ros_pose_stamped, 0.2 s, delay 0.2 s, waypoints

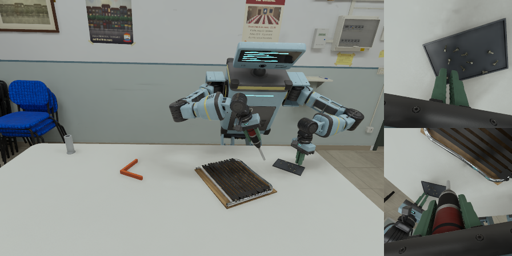R 450 -84 208, -12 48 -87, -40 -82 -40, 37. L 395 192 46, 0 0 -100, -94 -35 0, 7. Base. Camera 1411 -408 654, -92 2 -38, 1 100 2
right_pose: {position: {x: 0.4497, y: -0.0837, z: 0.2083}, orientation: {x: -0.949, y: 0.186, z: 0.109, w: 0.232}}
right_gripper: {position: 0.0370}
left_pose: {position: {x: 0.3949, y: 0.1922, z: 0.0463}, orientation: {x: 0.823, y: -0.568, z: -0.001, w: 0.001}}
left_gripper: {position: 0.0073}
base: {forward: 0.0000, left: 0.0000, turn_left: 0.000}

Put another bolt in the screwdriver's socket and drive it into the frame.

right_pose: {position: {x: 0.4495, y: -0.0838, z: 0.2094}, orientation: {x: -0.948, y: 0.186, z: 0.109, w: 0.233}}
right_gripper: {position: 0.0269}
left_pose: {position: {x: 0.3927, y: 0.1998, z: 0.0419}, orientation: {x: 0.823, y: -0.568, z: -0.001, w: 0.001}}
left_gripper: {position: 0.0086}
base: {forward: 0.0001, left: 0.0003, turn_left: 0.000}
